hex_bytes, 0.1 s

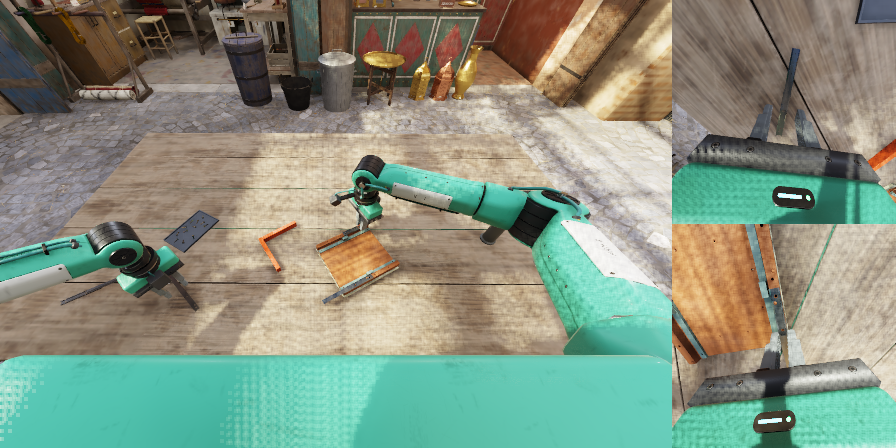R 83 593 460, 0 100 0, -49 0 87, 11. L -426 593 247, 1 100 0, 65 0 76, 34. Base. Head 0 52. Camera 637, 0 79 61, 100 0 0

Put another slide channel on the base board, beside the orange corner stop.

800800800800800800FFF7F08058328118117FFC29800800800800800
